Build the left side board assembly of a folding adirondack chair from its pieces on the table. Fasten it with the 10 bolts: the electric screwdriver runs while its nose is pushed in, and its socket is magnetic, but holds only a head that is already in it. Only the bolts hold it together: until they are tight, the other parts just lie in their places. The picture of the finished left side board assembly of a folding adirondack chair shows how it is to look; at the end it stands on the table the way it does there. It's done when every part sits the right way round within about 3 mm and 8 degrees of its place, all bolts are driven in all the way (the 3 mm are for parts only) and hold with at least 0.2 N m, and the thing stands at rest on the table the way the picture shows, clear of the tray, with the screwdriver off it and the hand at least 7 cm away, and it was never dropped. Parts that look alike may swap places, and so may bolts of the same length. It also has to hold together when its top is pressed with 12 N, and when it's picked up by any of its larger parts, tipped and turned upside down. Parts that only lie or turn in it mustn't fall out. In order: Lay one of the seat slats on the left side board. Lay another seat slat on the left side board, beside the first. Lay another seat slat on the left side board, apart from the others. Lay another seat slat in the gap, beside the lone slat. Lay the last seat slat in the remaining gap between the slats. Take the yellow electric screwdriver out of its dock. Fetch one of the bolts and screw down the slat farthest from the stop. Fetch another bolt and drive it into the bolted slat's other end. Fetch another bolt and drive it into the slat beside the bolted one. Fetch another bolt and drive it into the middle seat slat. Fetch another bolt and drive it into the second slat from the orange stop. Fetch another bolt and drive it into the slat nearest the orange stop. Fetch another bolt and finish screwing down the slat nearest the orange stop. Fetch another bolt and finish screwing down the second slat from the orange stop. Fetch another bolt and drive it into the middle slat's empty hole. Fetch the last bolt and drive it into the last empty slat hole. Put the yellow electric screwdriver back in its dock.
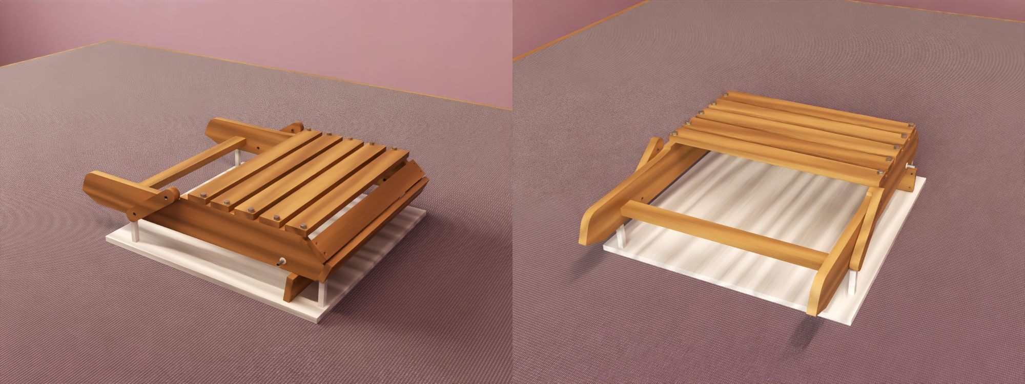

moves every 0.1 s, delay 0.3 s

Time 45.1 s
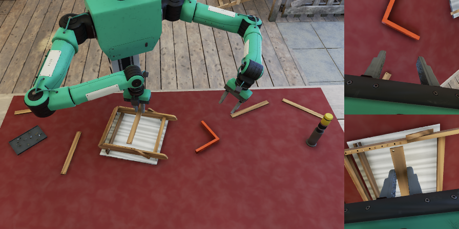C550 R468754464501600501598499479021e377707440 L569750467466593487431485571060e603708565

L517522520504513486500
L510519514503508491500
L505513506501504496500
L501508502
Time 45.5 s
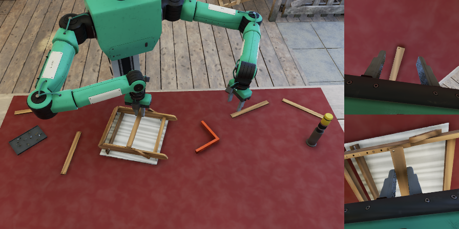C550 R467760464499600500598501479021e378711440 L580761479495600498452499588060e604706571

L499503501
L499500501500500499500
hold
hold
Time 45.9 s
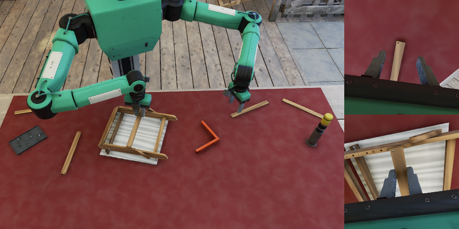C550 R467760464500600500598500479021e378711440 L583767482500600500457500590060e605707572

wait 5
R499500500
R500502500
R500504500 L499499500
R500505501
R499504500
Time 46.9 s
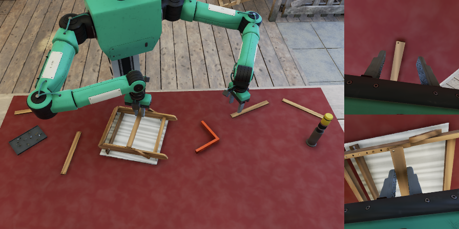C550 R467760464500600500598500479021e378711440 L583767482501600500457501590060e605708572

R499503500
R499502500
hold
hold
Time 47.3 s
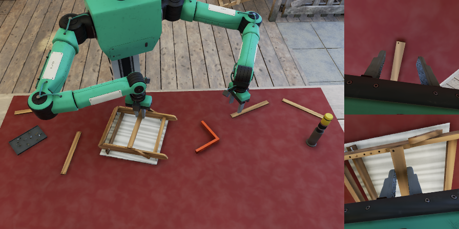C550 R467762464500600500598500479021e378712440 L583767481501600500457501590060e604708572

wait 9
R500500501
hold
hold
R499500501
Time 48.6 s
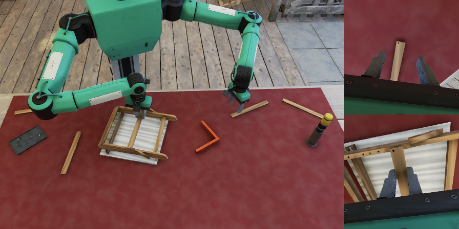C550 R468763464500600500598500479021e378712440 L583767481501600500457501590060e604708572

hold
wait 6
R499499501500500500515
R499499501500500500506
hold
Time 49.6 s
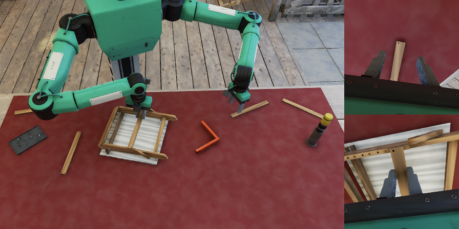C550 R468764464500600500598500479021e378713440 L583767481501600500457501590060e604708572

hold
R499498500500500500503
R499496501
R499492501500500500510
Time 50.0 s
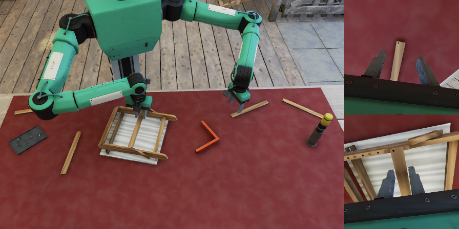C550 R468763464500600500598500479027e378713440 L583767481501600500457501590060e604708572

R500484502e501489498
R500474503500500499510
R501465505
R500459506500500500510
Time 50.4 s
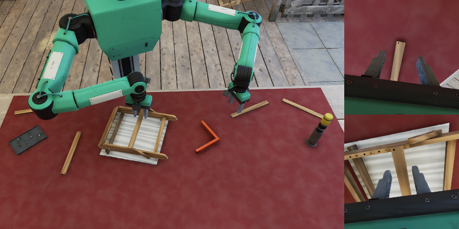C550 R468761464499600500598501479040e379712440 L583767481501600500457501590060e604708572

R500454505
R500453504
R501458504e506470498
R500467504e503465499 Le500501497
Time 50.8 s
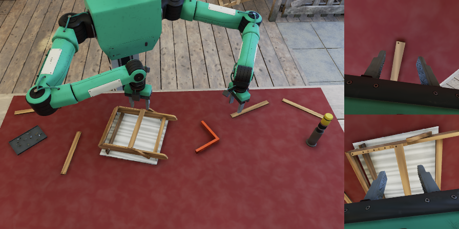C550 R468745466500600500598500479060e380704439 L583767481501600500457501590060e604707572

R499477503 L499499501500500500500
R499485502
R500491500
hold
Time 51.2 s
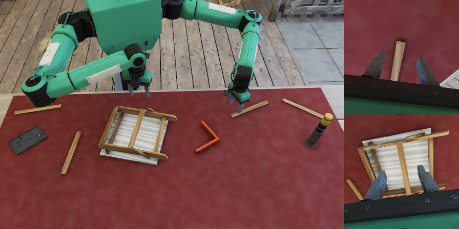C550 R469729468500600500598500479060e383690438 L583767482501600500457500590060e604706572

hold
hold
hold
hold
hold
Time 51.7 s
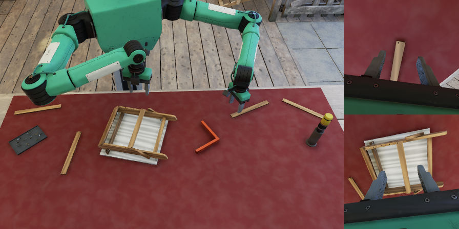C550 R469726468500600500598500479060e383688438 L583767482500600500457500590060e604707572

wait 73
L499499500500500500487
L501501501
L504505502500500500482
L509512504
L513518505
L514520505
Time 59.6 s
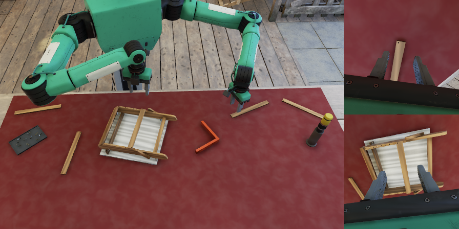C550 R469726468500600500598500479060e383688438 L583768482500600500457500590039e604707572

L512521504
L508518503
R498499501 L504513502
L502507501
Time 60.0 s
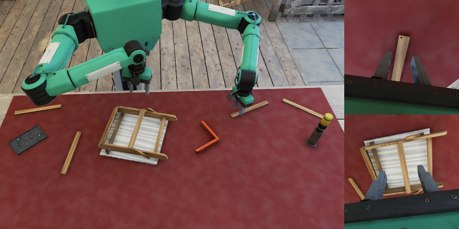C550 R469726468500600500598500479060e383688438 L589776483500600500457500590038e604709574

L500504500
hold
hold
hold
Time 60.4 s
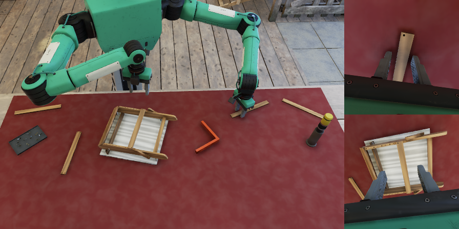C550 R469726468500600500598500479060e383688438 L591782484500600500457500590038e604711575

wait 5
L499499501500500500480
hold
hold
hold
